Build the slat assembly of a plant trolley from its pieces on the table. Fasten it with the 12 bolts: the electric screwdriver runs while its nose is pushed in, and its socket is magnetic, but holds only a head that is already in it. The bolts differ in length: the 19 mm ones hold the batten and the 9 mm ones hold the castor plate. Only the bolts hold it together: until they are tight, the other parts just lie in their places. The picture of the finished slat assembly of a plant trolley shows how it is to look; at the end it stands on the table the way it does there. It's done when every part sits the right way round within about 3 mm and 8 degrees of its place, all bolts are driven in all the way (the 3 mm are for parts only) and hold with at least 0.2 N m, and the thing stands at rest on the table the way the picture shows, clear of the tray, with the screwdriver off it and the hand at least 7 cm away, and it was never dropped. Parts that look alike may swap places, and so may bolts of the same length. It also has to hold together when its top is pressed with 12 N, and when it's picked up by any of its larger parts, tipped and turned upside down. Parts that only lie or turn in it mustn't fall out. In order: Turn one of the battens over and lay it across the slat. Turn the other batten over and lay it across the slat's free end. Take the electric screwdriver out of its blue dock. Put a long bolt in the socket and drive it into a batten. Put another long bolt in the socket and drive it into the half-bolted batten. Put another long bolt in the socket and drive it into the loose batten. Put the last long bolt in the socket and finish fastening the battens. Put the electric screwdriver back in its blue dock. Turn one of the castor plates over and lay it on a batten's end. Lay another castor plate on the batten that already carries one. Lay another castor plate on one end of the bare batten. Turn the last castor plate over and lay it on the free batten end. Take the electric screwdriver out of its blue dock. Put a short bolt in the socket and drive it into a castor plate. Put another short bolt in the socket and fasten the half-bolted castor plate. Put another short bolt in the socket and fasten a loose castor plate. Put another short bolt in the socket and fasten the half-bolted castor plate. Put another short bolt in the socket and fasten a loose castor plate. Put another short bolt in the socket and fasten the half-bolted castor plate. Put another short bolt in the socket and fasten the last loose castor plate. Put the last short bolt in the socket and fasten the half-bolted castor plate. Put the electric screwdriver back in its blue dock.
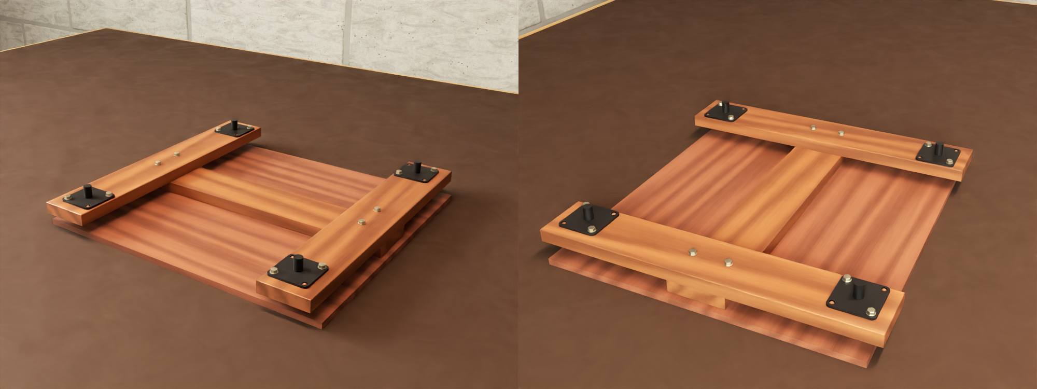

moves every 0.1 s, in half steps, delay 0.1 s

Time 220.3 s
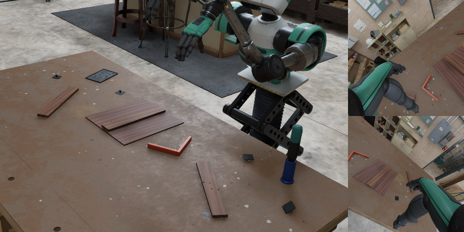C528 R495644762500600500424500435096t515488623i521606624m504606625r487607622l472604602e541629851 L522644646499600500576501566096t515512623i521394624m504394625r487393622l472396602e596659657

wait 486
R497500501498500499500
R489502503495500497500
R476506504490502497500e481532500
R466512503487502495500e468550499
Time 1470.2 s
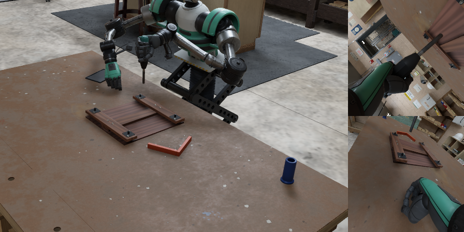C528 R448740768522597504512501401000t518539605i519554606m507544568r491541560l479540554e430697874 L477673706495509401598481493000t537435602i520464571m505466571r491471568l479472566e575691725

Ri500498500m500501498
Rl500501499 Li501491482m500490484
Rr500501499
hold
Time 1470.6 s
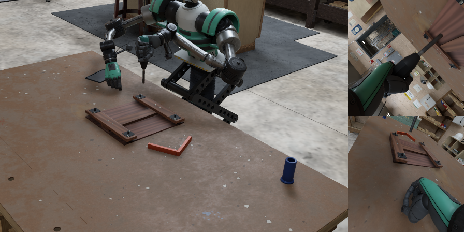C528 R448740768522597504512501401000t518540605i519554606m507544565r490541558l479541553e430697874 L477673706495509401598481493000t536434601i520464571m506466571r491471568l479472566e575691725

Rt500502500
Ll499487481
hold
Rt500502499 Lt497496498
Ri500498499
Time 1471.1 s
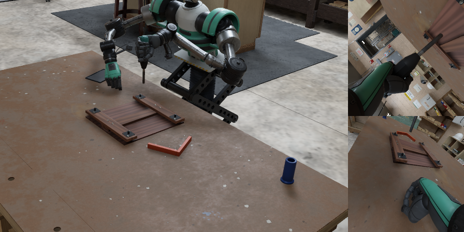C528 R448740769522597504512501401000t518540605i519554607m507545565r490542557l479541552e430697874 L477673706495509401598481493000t536434601i520464571m506466571r491471568l479472567e575691725

hold
Ll498488481
hold
Lm500489485
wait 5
Lr499489484
hold
Li502491482
hold
Ri500498500
hold
Lm499489485
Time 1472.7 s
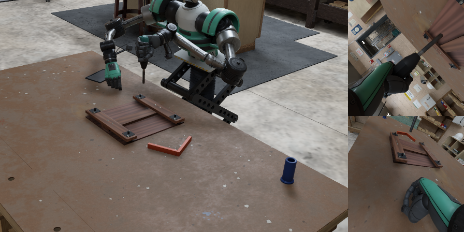C528 R448740768522597504512501401000t518540605i519554606m507545565r490542557l479541552e430697874 L477673706495509401598481493000t536435601i520464571m506466571r491471568l479472567e575691725

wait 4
Lt498495498
hold
Lr498489483
R501492503
R499478502e493486500
R499466502
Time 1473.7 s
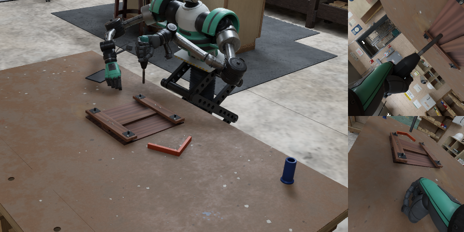C528 R448739769522597504512501401000t518540605i519553607m507545565r490542557l479541552e430697875 L477673706495509401598481493000t536435602i520464571m505466571r491471568l479472567e575691725

R497462505t500503499
R489462519i500497498
R476462532 Lm500489485
R461460546
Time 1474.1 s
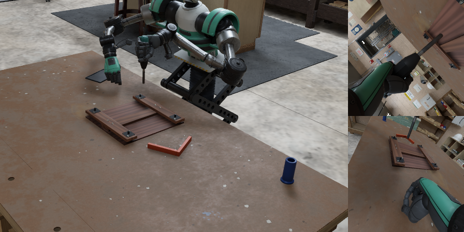C528 R447732770522597504512501401000t518540605i519553607m507545565r490542557l479541552e429693876 L477673706495509401598481493000t536435602i520464571m505466571r491471568l479472567e575691725

R451460559 Lt498495496
R445460565
R445462565 Ll499487480
R446462563 Lt498495497
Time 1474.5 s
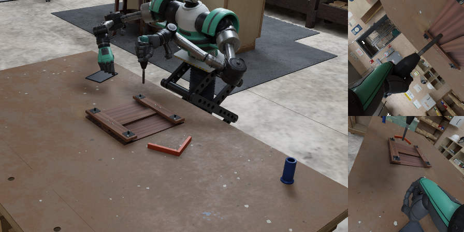C528 R438725780522597504512501401000t518540605i519553607m507545565r490542557l479541552e428689886 L477673706494509401598481493000t536435602i520464571m505466571r491471568l479472567e575691725

R448462560e503470546
R456468550
R466476538
R480488521
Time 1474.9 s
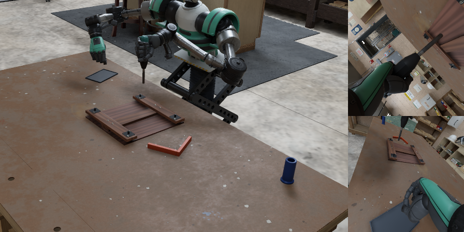C528 R426716793522597504512501401000t518540605i519553607m507545565r490542557l479541552e428684896 L477672706494509401598482493000t536434601i520464571m505466571r491471568l479472567e575691725

R492494509 Lt498496498r499489484
hold
hold
Ll498488481
hold
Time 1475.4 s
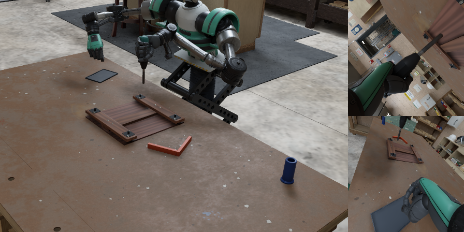C528 R423715796522597504512501401000t518540605i519553607m507545565r490542557l479541552e428683898 L477673706495509401598481493000t536435601i520464571m505466571r491471568l479472567e575691725

Ri501497498
hold
hold
Lm500489486
hold
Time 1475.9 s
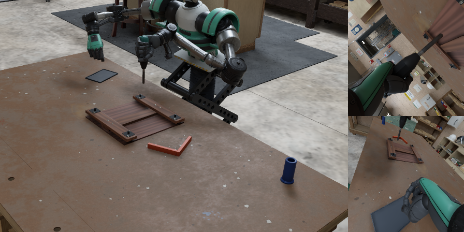C528 R423715796522597504512501401000t518540605i519553607m507545565r490542557l479541552e428683898 L477673706495509401598481493000t536435601i520464571m505466571r491471568l479472567e575691725

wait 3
Rt501502499
Lr499489483
hold
hold
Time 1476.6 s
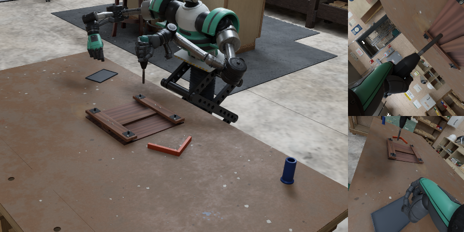C528 R423715796522597504512501401000t518540605i520553607m507545565r490542557l479541552e428683898 L477673706495509401598481493000t536435601i520464571m506466571r491471568l479472567e575691725

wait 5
Lm499490485
Lt497495498
hold
hold
Lr498489483
hold
Li501491482
hold
hold
Ll499487480
hold
Lm500490485
hold
hold
Lt498495496
hold
hold
Ll498488481
R502494501497498501500 L495500504504502500500r499489483
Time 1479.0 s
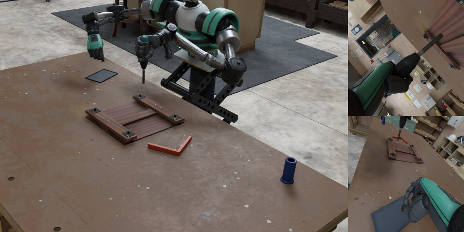C528 R423715796522597504512501401000t518540605i520553607m507545565r490542557l479541552e428683898 L477673706495509401598481493000t536434601i519464571m505466571r491471568l479472567e575691725

R502482501495496501500t500502500 L478506513512510500500
R501466503493492503500 L461514523520520498500
R498450503490488505500 L442524531530528497500t498495498i502491482
R498438503485484505500 L427530536536536498500
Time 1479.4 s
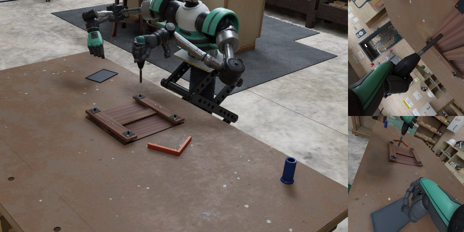C528 R423710796521598501517498401000t518540606i519553607m507545565r490542557l479541552e428682898 L470676709485518403597482482000t536434601i519464571m505466571r491471568l479472567e573692725

R502436501485484505500 L422532537539538498500t498496498
R507440497485484505500 L422532537539540498500
R515448490485482505500 L423532535539540498500
R517456487485482505500 L424532534540540499500
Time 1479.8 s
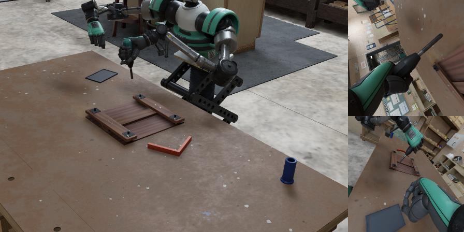C528 R424699796517598494527489404000t518540606i519553607m507545565r490542557l479541552e428680898 L455683716465540416589487457000t536435602i520464571m505466571r491471568l479472567e565694726

R515468486485484502500 L421532534542540497500
R515476486483484501500 L418530535540540496500
R516484484483484501500 L419530533539540498500
R517490483483484501500 L423530531540540499500
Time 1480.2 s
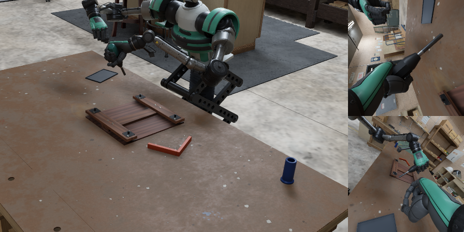C528 R427691792516597483540478411000t518540606i519553607m507545565r490542557l479541552e427681895 L435692725444563446571503430000t536435602i520464571m505466571r491471568l479472566e555695728

R519494484484484500500e498506492 L428532527539538498500
R520498482486484501500 L432528524533534499500m500490485
R520498479485484502500 L446518519526526499500
R523498477483482501500 L464506513519518500500
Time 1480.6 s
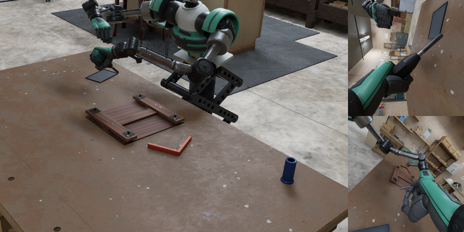C528 R431690788517595475549470418000t518540606i519553607m507545565r490542557l479541552e427683893 L421699730436573476554520418000t536435602i520464571m505466571r491471568l479472566e539696734

R526500476483482501500 L487500506
R526502476483484501500 L498498503
R524498475483484501500
R522498476483484501500
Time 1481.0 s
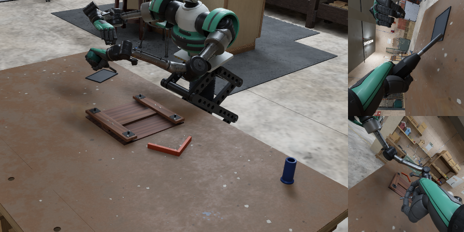C528 R436690782520591465560460431000t518540606i519553607m507545565r490542557l479541552e427686889 L416700733434574487547527416000t536435602i520464571m506466571r491471568l479472566e533695737

R521500477483484501500 L502496501499500497500l499487480
R522502478483484501500
R523502477483484501500
R522502476485484502500 Lr499489484
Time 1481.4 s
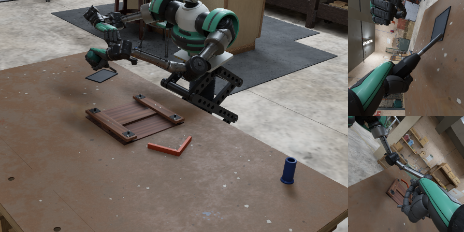C528 R441690777524587457568453444000t518540606i519553607m507545565r490542557l479541552e428690884 L416700733435575487547526416000t536435602i520464571m506466571r491471568l479472566e533695737

R519502476485484502500
R518504478483484501500
R516508481483484501500
R515512483483484501500e506512478
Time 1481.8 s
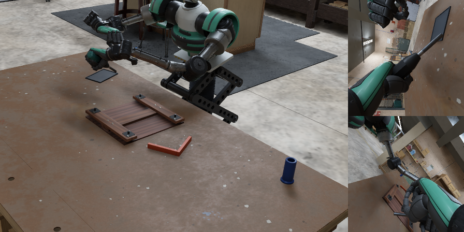C528 R445691771529582450575448459000t518540606i519553607m507545565r490542557l479541552e429694878 L416700733435575487547526416000t536435602i520464571m506466571r491471568l479472566e533695737

R514514485485484502500
R514520485486484501500
R514532485484484500500 L502498501
R510546483483484497500 Ll498488481
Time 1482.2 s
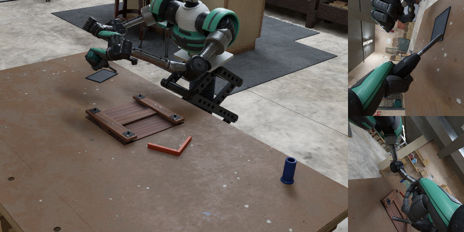C528 R447694768534577445579445472000t518540606i519553607m507545565r490542557l479541552e431697874 L416700733435574486547526416000t536435602i520464571m506466571r491471568l479472566e533695737

R505562487485482498500
R502570492485482498500
R498574496485484498500
R495568497485486498500 Lm500490484
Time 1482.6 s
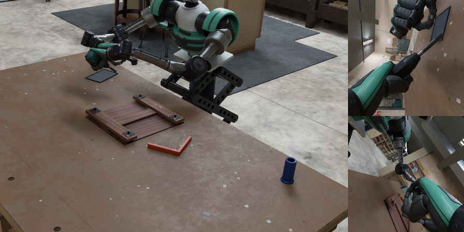C528 R449708765543568441580441491000t518540606i519553607m507545565r490542557l479541552e435704869 L416701732435575486547526416000t536435602i520464571m506466571r491471568l479472566e533695737

R492552493487488499500e511510474
R491530488491490499500
R486502480
R487486478
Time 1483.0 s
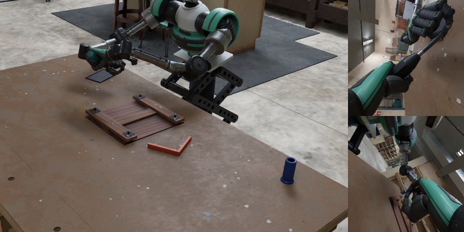C528 R447717763549562439579439502000t518540606i519553607m507545565r490542557l479541552e438707863 L416701732435575486547526416000t536435602i520464571m506466571r491471568l479472566e533695737

R492486486
R499494495
R500496500
Lr498489484
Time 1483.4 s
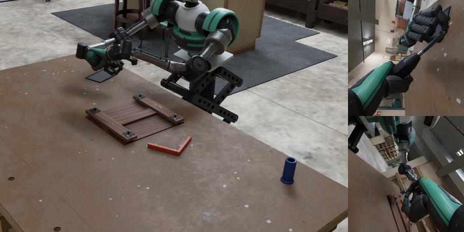C528 R446715760549563440580440502000t518540606i519553607m507545565r490542557l479541552e438705859 L416701732435575486547526416000t536435602i520464571m506466571r491471568l479472566e533695737

hold
hold
Lm500490485
Ll499487481
hold
Rt501502499
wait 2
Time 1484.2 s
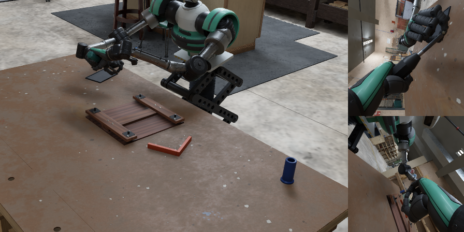C528 R445715760549563439580440502000t518540606i519553607m507545565r490542557l479541552e438705859 L416701732435575487547526416000t536435602i520464571m506466571r491471568l479472566e533695737

hold
Rt500502499 Ll498488481
hold
hold
hold
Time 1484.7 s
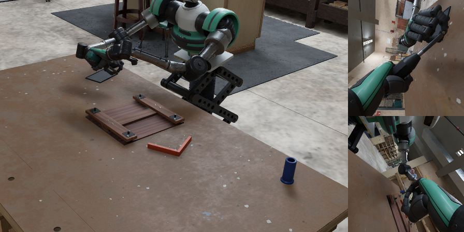C528 R445715760549563439580440502000t519540606i520553607m507545565r490542557l479541552e438705859 L416701732435575487547526416000t536435602i520464571m505466571r491471568l479472566e533695737

hold
Lr499489483
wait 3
Lm499489485
hold
hold
R502498501501502503500
R505500503505506508500
R507502504509512512500 Ll499487481
R507502504510514515500
R505500503510514515500
